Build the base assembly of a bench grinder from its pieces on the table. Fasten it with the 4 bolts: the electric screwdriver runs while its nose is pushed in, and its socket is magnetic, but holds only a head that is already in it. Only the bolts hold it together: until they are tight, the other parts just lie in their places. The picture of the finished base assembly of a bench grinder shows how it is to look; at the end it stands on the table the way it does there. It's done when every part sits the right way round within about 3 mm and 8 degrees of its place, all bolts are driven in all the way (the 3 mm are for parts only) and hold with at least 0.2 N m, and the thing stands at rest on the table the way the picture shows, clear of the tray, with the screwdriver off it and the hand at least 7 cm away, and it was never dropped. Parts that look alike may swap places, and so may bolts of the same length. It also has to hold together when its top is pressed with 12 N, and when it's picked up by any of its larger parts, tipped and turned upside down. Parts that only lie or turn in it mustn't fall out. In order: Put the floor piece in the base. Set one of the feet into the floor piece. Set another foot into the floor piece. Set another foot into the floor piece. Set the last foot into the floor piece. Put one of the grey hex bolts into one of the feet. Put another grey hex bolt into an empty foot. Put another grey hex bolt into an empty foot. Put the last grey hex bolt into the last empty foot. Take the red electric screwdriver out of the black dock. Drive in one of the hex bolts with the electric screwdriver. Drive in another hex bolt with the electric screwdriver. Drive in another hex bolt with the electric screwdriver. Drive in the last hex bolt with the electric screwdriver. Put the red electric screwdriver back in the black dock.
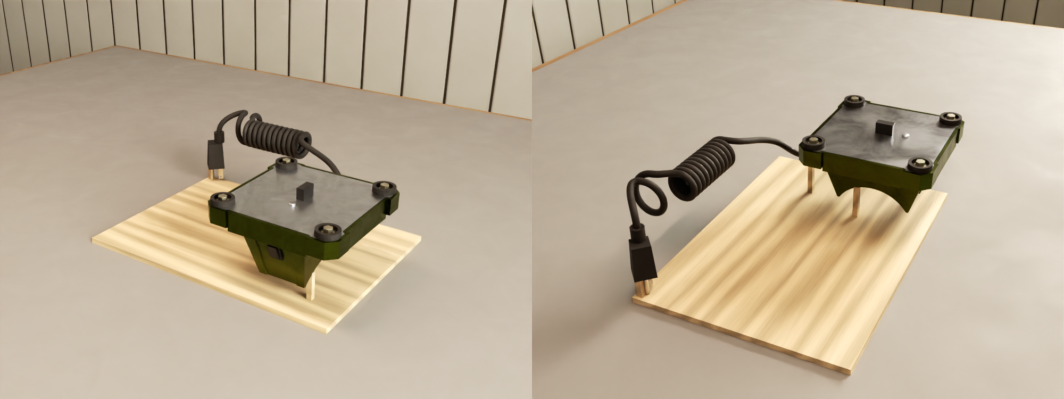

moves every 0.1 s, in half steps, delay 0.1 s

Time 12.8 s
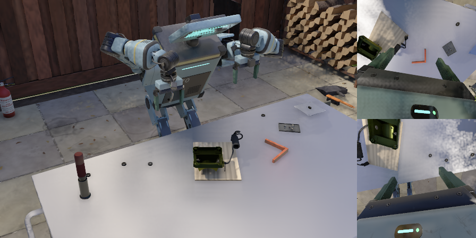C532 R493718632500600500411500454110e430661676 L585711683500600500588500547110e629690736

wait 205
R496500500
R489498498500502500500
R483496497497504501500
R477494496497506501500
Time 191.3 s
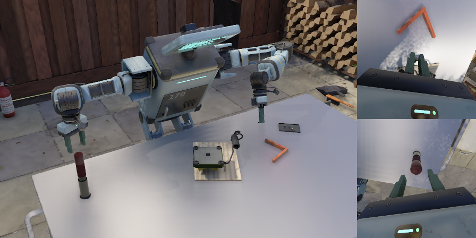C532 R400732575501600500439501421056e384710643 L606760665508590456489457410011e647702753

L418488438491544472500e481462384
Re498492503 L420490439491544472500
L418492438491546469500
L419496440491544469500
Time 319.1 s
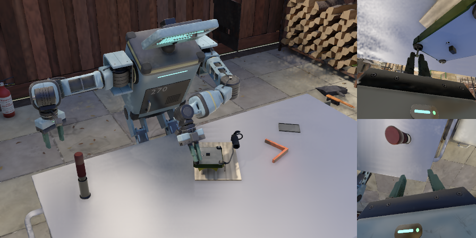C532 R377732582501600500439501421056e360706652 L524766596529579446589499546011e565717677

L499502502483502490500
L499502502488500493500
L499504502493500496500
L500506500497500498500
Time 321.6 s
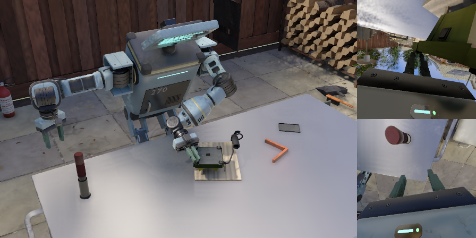C532 R377732582501600500439501421056e360707651 L523767597545532417589497546011e559713675

hold
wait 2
L500500500500500500514
L500500500500500500507
hold
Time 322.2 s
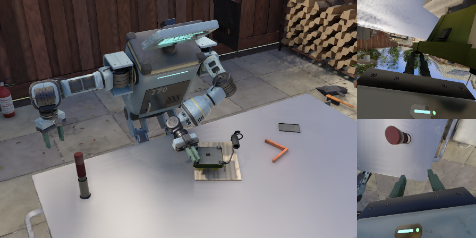C532 R377732582501600500439501421056e360707651 L523767598544532417589497546014e559713675

hold
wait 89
R500498500 L501498498
R500488500e499488502 L503486499498500499500e493474500
R500470500498500499500e500474500 L503468499e485446502
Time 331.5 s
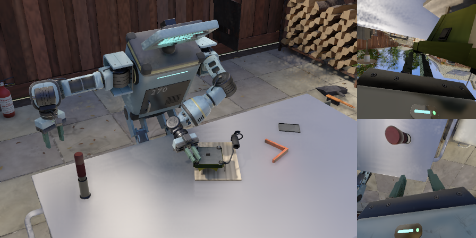C532 R377731582501600500439501421056e360707651 L523767597545532417589497546018e559713675

R500458500e500466500 L500454500e481432505
R500460500e504470498 L500460500e483438506
R500472500e505478496 L500472500e483452506
R500490500502500501500 L499496502502500501500
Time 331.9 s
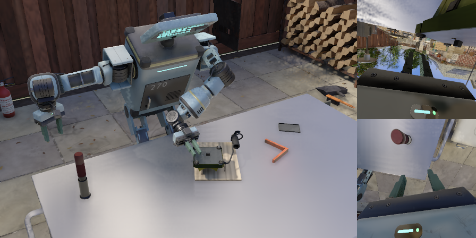C532 R377723582501600499439500421056e360701651 L523757597545531416589497546018e555699675

R500500500 Le493492500
hold
hold
R500500500
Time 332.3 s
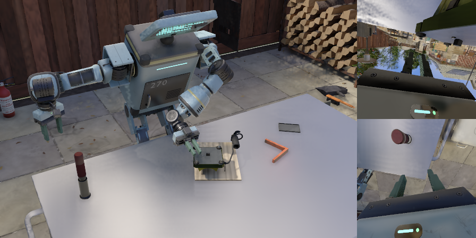C532 R377722582501600500439501421056e360699651 L523758597545532416589497546018e554696676

hold
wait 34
B500501500
B500506500
B500513500
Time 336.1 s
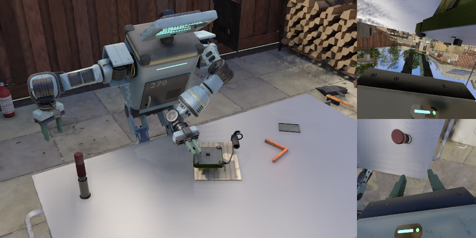C532 R377723582501600500439501421056e360699651 L523758598545532416589497546018e554696676

B500521500
B500527500
B500528500
B500526500
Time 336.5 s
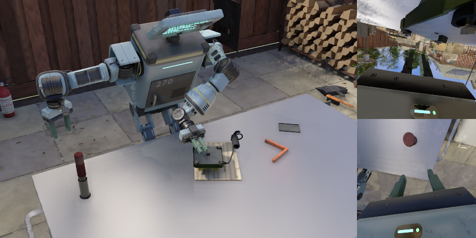C532 R386722587501600500439501421056e368699655 L532758602545532416589497546018e561696679

B500520500
B500512499
hold
hold
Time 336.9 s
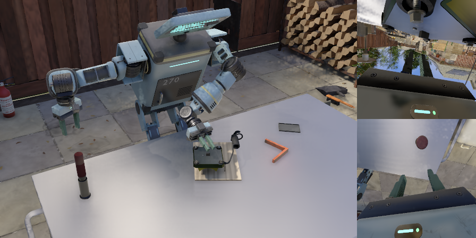C532 R393722591501600500439500421056e376699659 L539758606544532416589498546018e569696684

hold
hold
hold
hold
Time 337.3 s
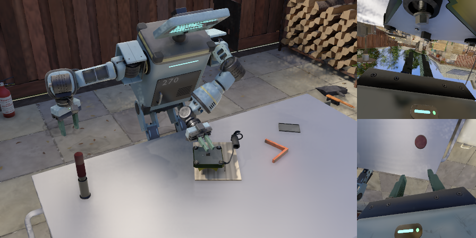C532 R392722591501600500439501421056e375699659 L538758605544532416589497546018e569696684

hold
hold
hold
hold
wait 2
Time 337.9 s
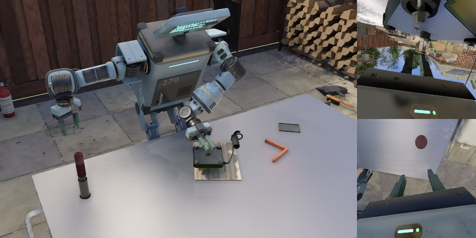C532 R392722591501600500439501421056e375699659 L538758605544532416589497546018e569696684

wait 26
R504504493 L503492502
R511510478 L510474511
R518518462 L524464522501496510505
R526526448 L544468536506490529500
R528528445 L559476549508484545500
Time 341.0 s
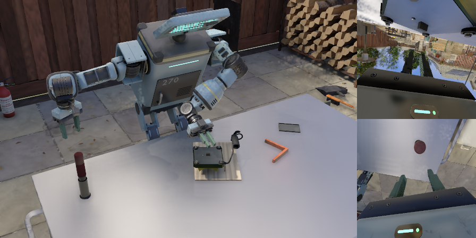C532 R394725585501600500439501421056e381703652 L542752609544535417588502548023e578690686

R524526452501500503500e537510461 L568478562510480550500
R518526466 L571482568511478551500
R511524481 L575482570513474549500
R505520491 L576480568512472547500
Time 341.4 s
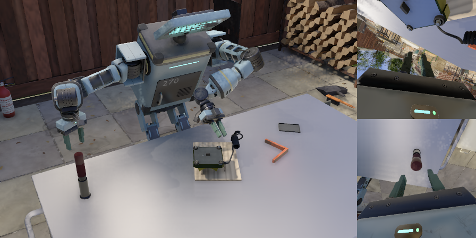C532 R399731576500600501439501421056e387705646 L555748621539554426576526559023e596688694

L575486570513470545505e590490575
L575486573514468543503
L575484570515466541500
L575486570518464541500
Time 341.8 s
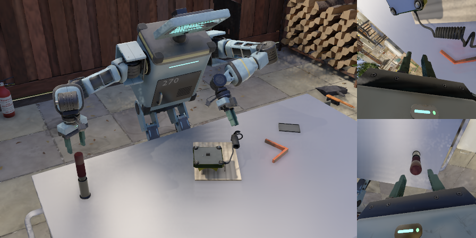C532 R400733575500600501439501421056e387705646 L571744636533572439549542576026e616685710

L572484571517464538500
L574482572518462536503e550496588
R500500500e502504501 L576480571519460535500
L575482570521458531500
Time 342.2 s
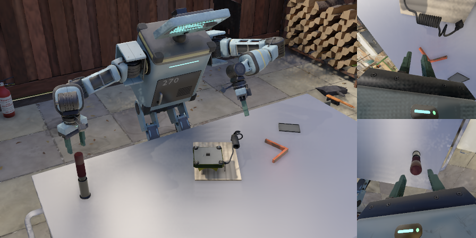C532 R400733575500600501439501421056e387704646 L586740652523587457514541590029e629686730

R500504500500500500500 L574486572524458530500
R498496499 L572478571523458528503e522494573
Re500500500 L571478572523456523500
L570478570524456522500
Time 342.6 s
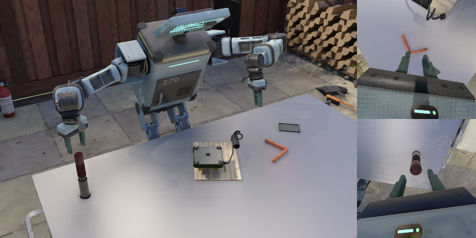C532 R400733575500600500439500421056e387705646 L602736668512597477476525594032e635686747

L566482565524460519500
L557478553520466514500e504492537
L543486542518474509500
L525490524511484504505
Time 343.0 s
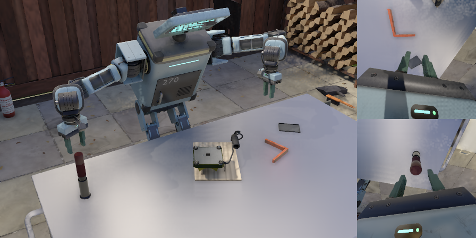C532 R400733575500600500439500421056e387705646 L616731682502600495447505585032e637686758

L510498511
L503498502500498500497
hold
L500500500
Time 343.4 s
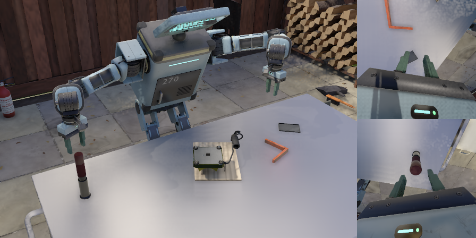C532 R400733575500600500439500421056e387705646 L619730685500600500441500581034e637686760

hold
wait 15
R501506498
R504526498
R507548497
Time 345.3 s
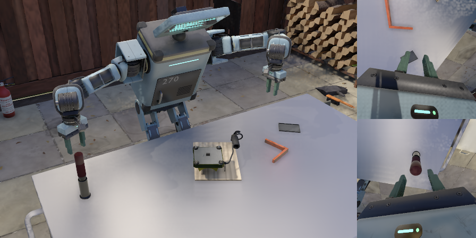C532 R400734575500600500439500421056e387705646 L620730686500600500441500580034e637686760

R504566498
R501574498
R500566500
R501552503
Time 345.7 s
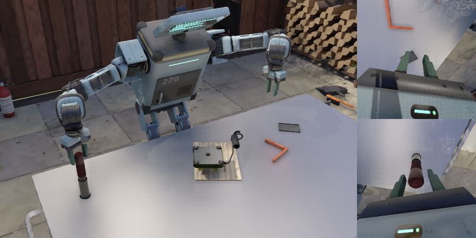C532 R401749574500600500439500421056e386708648 L619730685500600500441500580034e637686760

R501540503
R500530500
R500516500
hold
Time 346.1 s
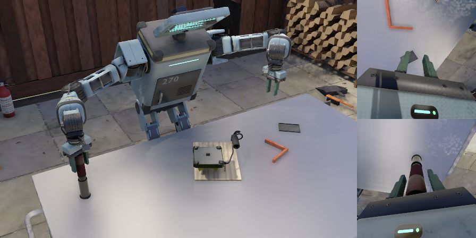C532 R401757575500600500439500421056e385711649 L619730685500600500441500580034e637686760

hold
R501498498500500500460
R501500498500500500460
R500500500500500500460
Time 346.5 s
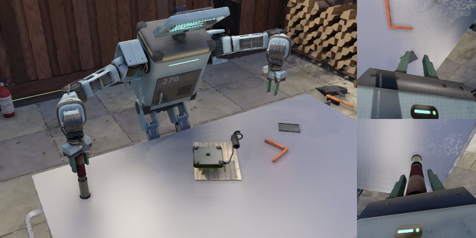C532 R401757574500600500439500421048e385711649 L619730686500600500441500580034e637686760

R499500502500500500460
hold
hold
hold
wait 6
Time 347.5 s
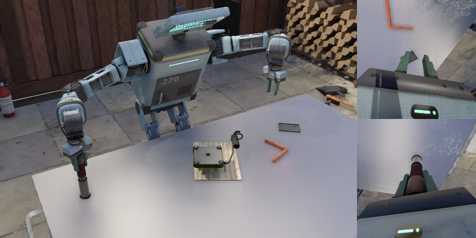C532 R401757574500600500439500421036e385711650 L620730685500600500441500580034e637686760

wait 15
R500494500
R500476500
R500450500
R502422501
R500404500
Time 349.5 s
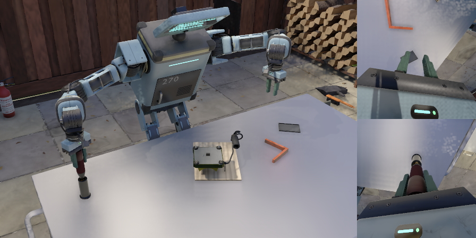C532 R401747575500600500439500421036e386709648 L619730685500600500441500581034e637686760

R498398499
R506404501
R531420507e514466485
R561442511e507460492
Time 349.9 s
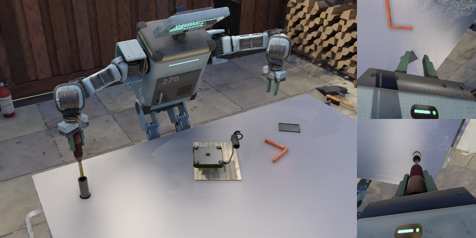C532 R402729575500600500439500421036e389705645 L619730685500600500441500580034e637686760

R583466517
R596488518e514494488
R602500516
R603502515e522492483
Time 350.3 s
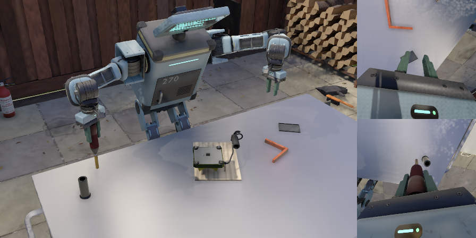C532 R420723578500600500439500421036e391700643 L619730685500600500441500580034e637686760

R602500516e523484481
R598496519 Le499500497
R599494517e537486478
R602494516e539478477
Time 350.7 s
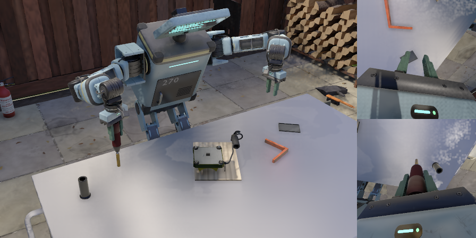C532 R445723582500600500439500421036e399697637 L619729685500600500441500580034e637685760

R601502518
R600500520e548488475
R600494520e548478478
R600498520
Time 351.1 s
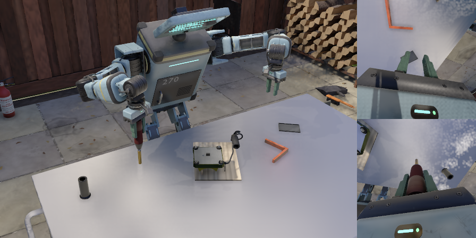C532 R464724586500600500439500421036e407694633 L620730685500600500441500580034e637686760

R601500518501500498500
R599496517e566490479
R599498517
R598496519
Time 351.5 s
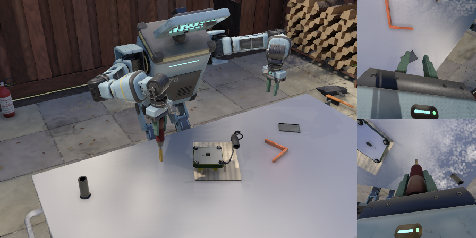C532 R489723591501600501439501421036e425691627 L619730685500600500441500581034e637686760

R600498520
R598494519498500499500
R596496518e579488496
R590498516
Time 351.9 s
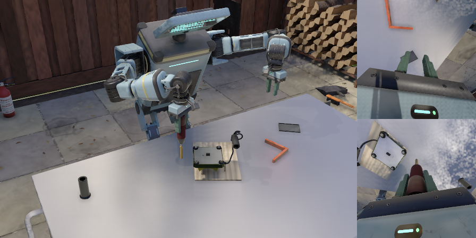C532 R508723594500600500439501421036e438691625 L620730685500600500441500580034e637686760

R572502515
R552504510
R531506507
R519506504
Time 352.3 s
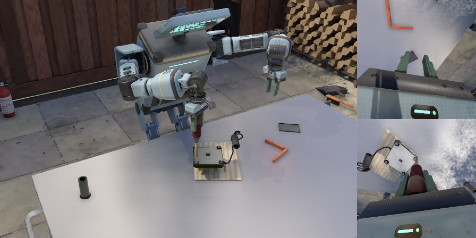C532 R523725597501600500439501421036e452690625 L620730685500600500441500580034e637687760

R509506501
R503504499
R500502500
hold
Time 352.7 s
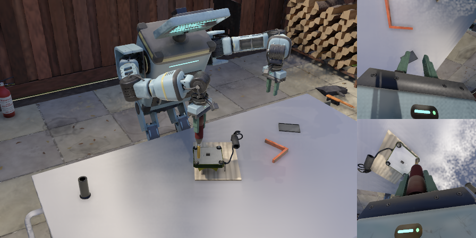C532 R524726597501600500439501421036e455690625 L620730685500600500441500581034e637687760

hold
hold
hold
hold
hold
hold
R500498500
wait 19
R499498502
R496508502
R493518503
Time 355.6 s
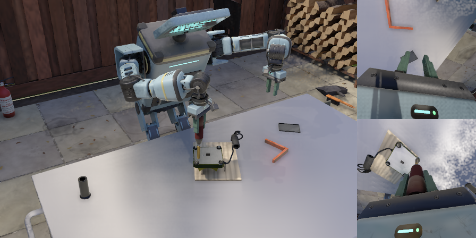C532 R524727597501600500439501421036e455691625 L620730685500600500441500580034e637687760

R495520501502500501500
R497514501
R500510500
R499504502
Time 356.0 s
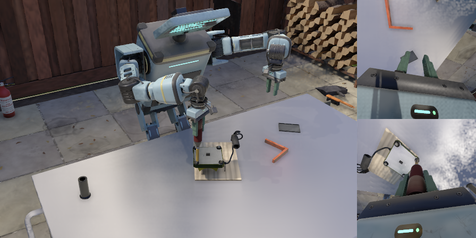C532 R523731598500600501439501421036e453693625 L619730685500600500441500580034e637687760

R499502502
hold
hold
R497502501
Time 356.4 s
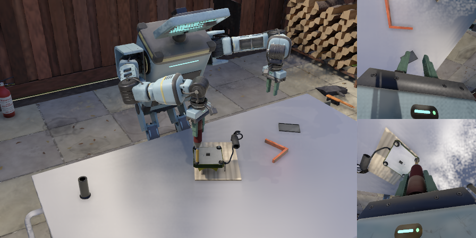C532 R523731598500600501439501421036e453694625 L619730685500600500441500580034e637687760

R496502502
R496502502
R496502502
R496502502
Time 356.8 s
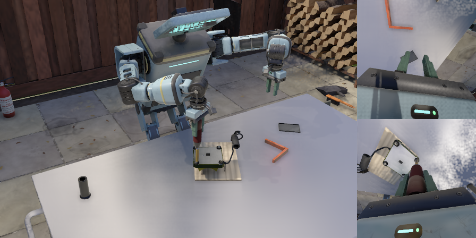C532 R523731598501600500439501421036e452694625 L619730686500600500441500580034e637687760

R496502502
R496502502
R495502504
R495500504
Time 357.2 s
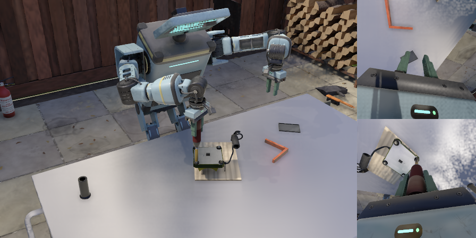C532 R522731599501600501439501421036e451694625 L620730686500600500441500580034e637687760

R495500501
hold
hold
hold
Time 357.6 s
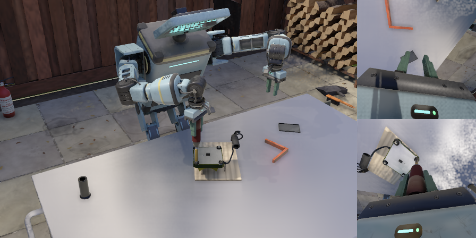C532 R522731599502600500439501421036e450694624 L620730685500600500441500580034e637687760

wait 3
R500500500
R500500500501488503500
R499500502501472503500
R497500501501464503500
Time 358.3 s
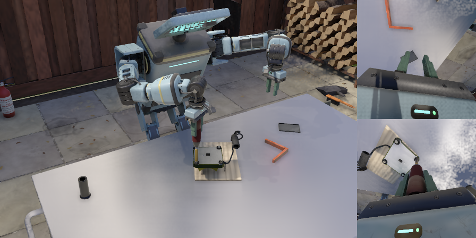C532 R522731599502600500447501415036e450694624 L620730685500600500441500580034e637687760

R497498501501464503500
R497500501501464503500
R499500502501462503500
R499500502501464503500
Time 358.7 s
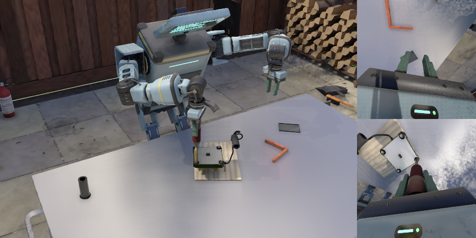C532 R522731599502600500469501405036e451695624 L620730685500600500441500580034e637687760

R499500502501464503500
R499500502502464501500
R499500502502464501500
R497500501499464502500
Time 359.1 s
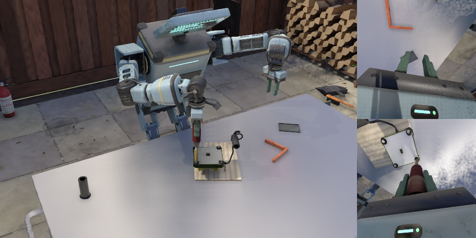C532 R522731599502600501497501400036e451695624 L620730685500600500441500580034e637687760

R499498502499464502500
R497500501501464503500
R497500501501464503500
R499500502501464503500
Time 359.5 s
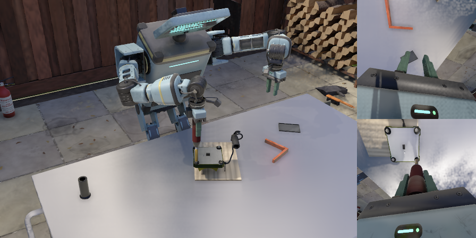C532 R522731599502600501525500403036e451695624 L620730685500600500441500580034e637687760

R499500502501464503500
R497500501501464503500
R497500501499464502500
R497500501499476502500
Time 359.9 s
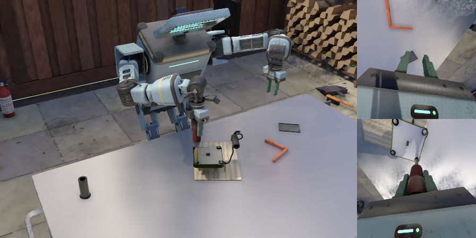C532 R522731599501600501550500414036e451696624 L620730685500600500441500580034e637687760

R501498498501492503500
hold
R504500498
R504500498
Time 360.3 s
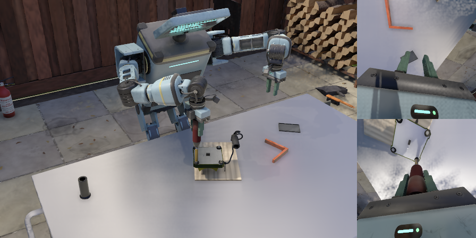C532 R522731599501600501556500417036e452696624 L620730685500600500441500580034e637687760

R504498498
hold
hold
R499500502
